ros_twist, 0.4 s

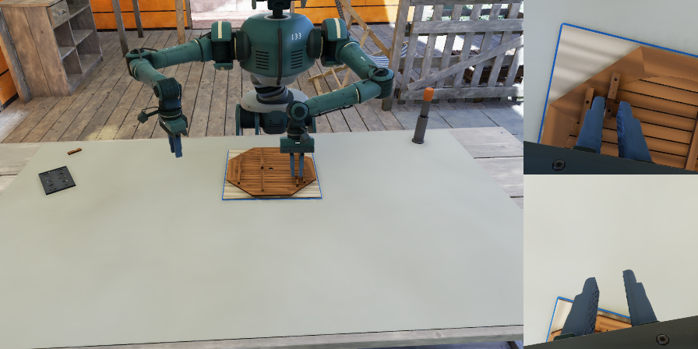R 479 -360 145, 1 0 -100, -86 -50 -1, 28. L 483 31 46, 31 -1 -95, -4 -100 0, 15. Base. Camera 1610 -129 793, -83 3 -55, 5 100 -1

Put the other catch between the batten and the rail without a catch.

right_twist: {linear: {x: 0.000, y: 0.000, z: 0.000}, angular: {x: 0.00, y: 0.00, z: 0.00}}
right_gripper: {position: 0.028}
left_twist: {linear: {x: -0.025, y: 0.000, z: 0.095}, angular: {x: 0.00, y: 0.00, z: 0.00}}
left_gripper: {position: 0.042}
cmd_vel: {linear: {x: 0.000, y: 0.000}, angular: {z: 0.000}}
